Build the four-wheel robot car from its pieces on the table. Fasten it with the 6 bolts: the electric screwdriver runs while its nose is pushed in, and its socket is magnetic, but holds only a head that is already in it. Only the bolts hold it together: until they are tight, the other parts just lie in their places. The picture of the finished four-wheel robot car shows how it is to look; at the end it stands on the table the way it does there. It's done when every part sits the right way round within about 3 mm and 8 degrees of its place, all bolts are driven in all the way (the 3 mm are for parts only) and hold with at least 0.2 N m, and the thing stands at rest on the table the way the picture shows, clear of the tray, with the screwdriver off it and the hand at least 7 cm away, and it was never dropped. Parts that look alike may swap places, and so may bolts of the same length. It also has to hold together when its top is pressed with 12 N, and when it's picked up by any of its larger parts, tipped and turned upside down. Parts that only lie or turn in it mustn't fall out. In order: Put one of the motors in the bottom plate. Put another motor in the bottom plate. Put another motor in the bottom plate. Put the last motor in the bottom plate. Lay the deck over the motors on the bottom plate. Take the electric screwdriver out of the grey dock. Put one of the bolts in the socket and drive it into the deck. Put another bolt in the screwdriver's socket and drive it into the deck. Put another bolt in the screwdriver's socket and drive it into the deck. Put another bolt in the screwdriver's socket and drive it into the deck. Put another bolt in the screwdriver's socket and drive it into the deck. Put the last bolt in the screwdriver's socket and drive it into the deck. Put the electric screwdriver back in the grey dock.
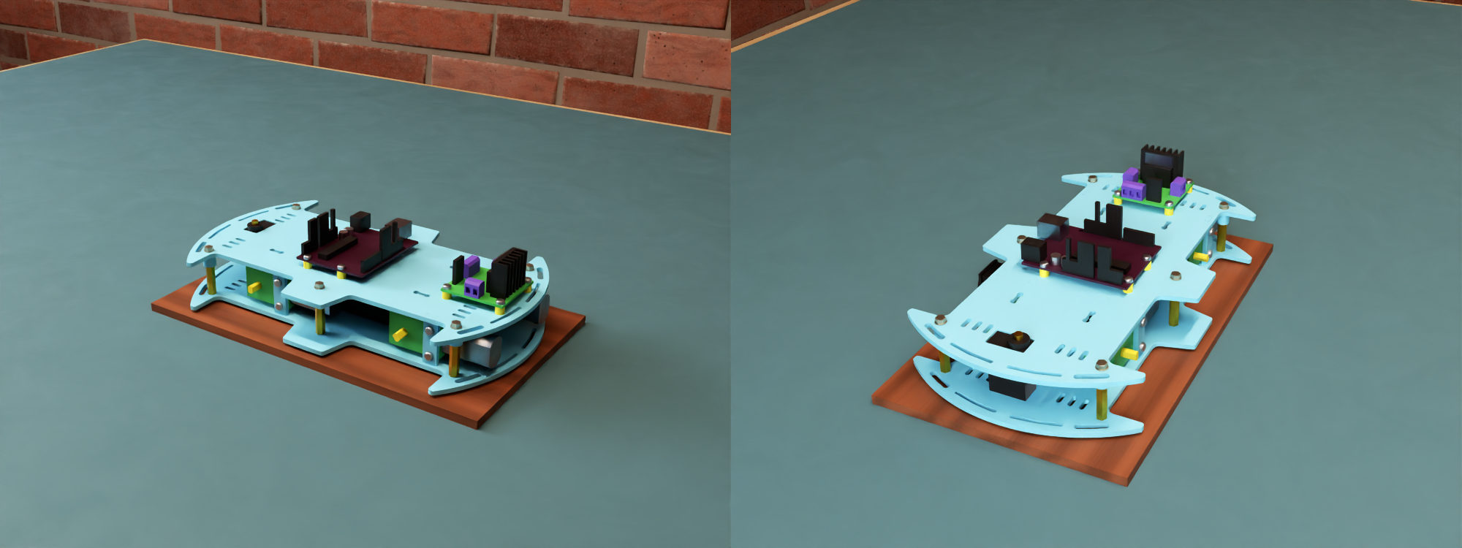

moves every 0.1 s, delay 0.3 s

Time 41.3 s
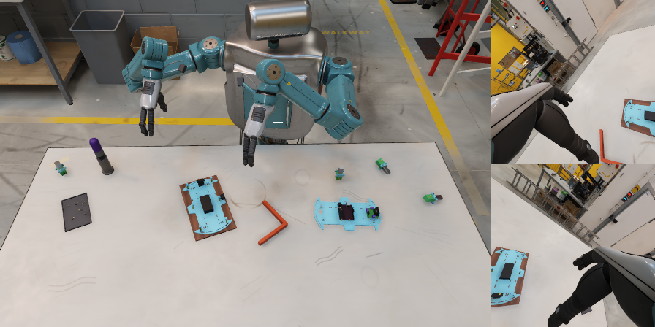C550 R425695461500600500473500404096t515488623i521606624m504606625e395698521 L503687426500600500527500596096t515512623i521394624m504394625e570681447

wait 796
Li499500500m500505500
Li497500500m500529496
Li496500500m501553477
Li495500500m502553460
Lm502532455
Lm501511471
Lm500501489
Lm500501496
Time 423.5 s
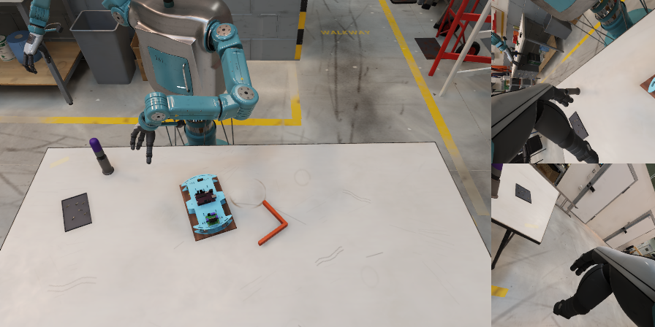C550 R270724579492600502459498409068t515505625i521588626m504588625e321620617 L409717447482586452559471425096t515512623i521396625m504394625e494687475

L470477514486489496500
L471484515485490498500
L471489516484491500500
L472495517484492503500
L473499518484493506500
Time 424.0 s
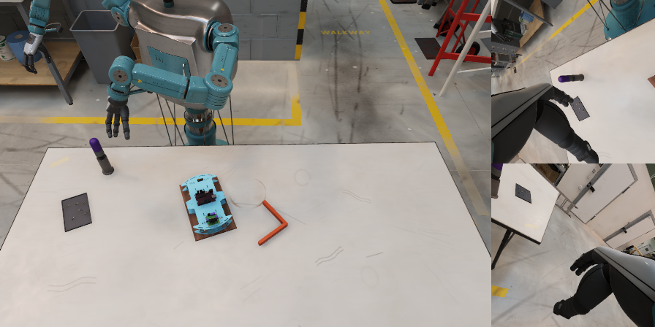C550 R270724579492600502459498409068t515505625i521588626m504588625e321620617 L393700452504575434567449446096t515512623i521396625m504394625e473674473

L475504518484495508500e482498505
L477506518485497510500
L479510519485498512500
L480514519486499513500
L481519519487501513500
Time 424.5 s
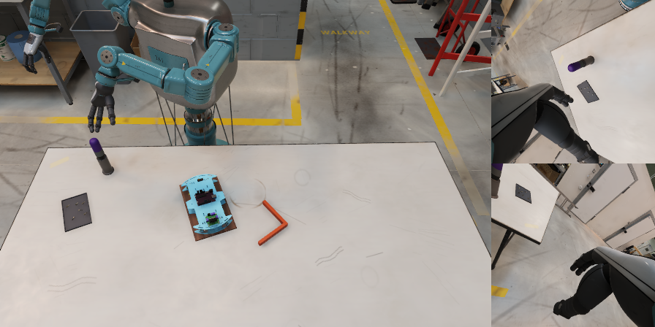C550 R270724579492600502459498409068t515505625i521588626m504588625e321620617 L379699460509553416577442472096t515512623i521396625m504394625e460670475

L482524520488502514500
L484530521489504515500
L486535521490505516500
L488539521492506516500
L489542521493507515500e497536507
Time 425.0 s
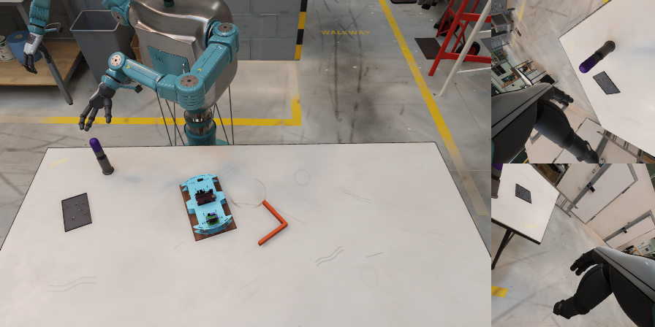C550 R270724579492600502459498409068t515505625i521588626m504588625e321620617 L369706469501534406588455485096t515512623i521396625m504394625e453678477

L489544520493507515500
L489546520494507515500
L490545520494507514500e498537517
L491545520494507513500
L492539519494507512500
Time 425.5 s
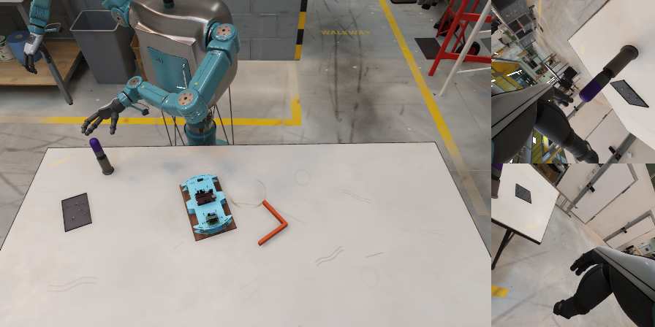C550 R270724579492600502459498409068t515505625i521588626m504588625e321620616 L361729480482515403596481479096t515512623i521396625m504394625e450697481

L493533516495506511500e496524518
L495520510497504507500
L498508504
hold
hold
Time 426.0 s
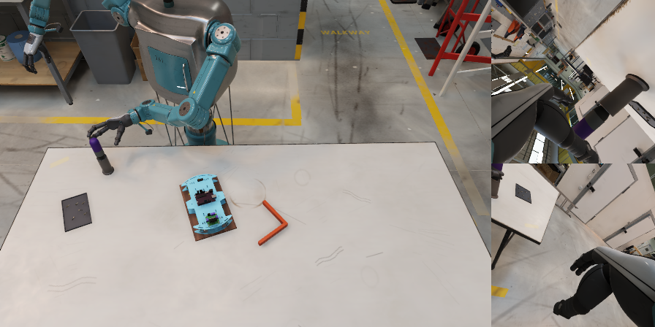C550 R270724579492600502459498409068t515505625i521588626m504588625e321620617 L356748489470501404595498470096t515512623i521396625m504394625e448715491

hold
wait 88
L499500499
L497500489
L494500478
L490500467
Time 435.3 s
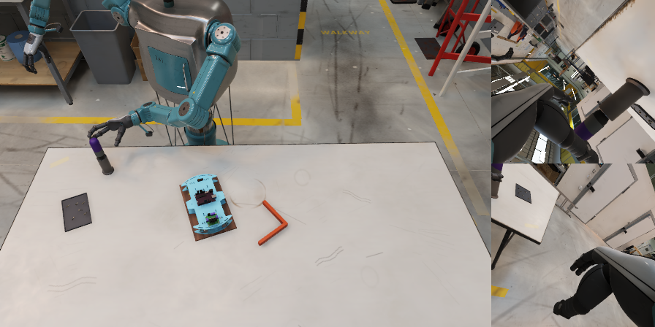C550 R270724579492600502459498409068t515505625i521588626m504588625e321620617 L356750490469500405595500469096t515512623i521396625m504394625e448716492

L486500462e497490494
L486500462
L487499466
L491499473
L493499481
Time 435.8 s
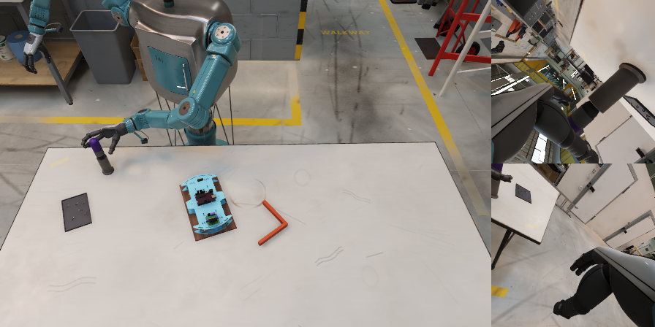C550 R270724579492600502459498409068t515505625i521588626m504588625e321620617 L353750480469500405595500469096t515512623i521396625m504394625e448713490

L496500490
L498500497
hold
hold
hold
